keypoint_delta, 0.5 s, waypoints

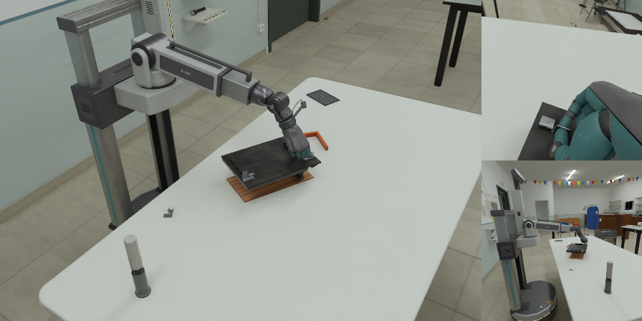R 199 990 1451, 25 93 28, 33 19 -92, 0, tips 18 40 104, 20 52 102, 7 33 76, -8 29 69, -17 31 61. Base. Camera 1103, -3 57 82, 100 4 0

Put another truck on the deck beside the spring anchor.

R499504500500498505503500497t500502499i501497498m500500500r500500498l500501501 B500500500
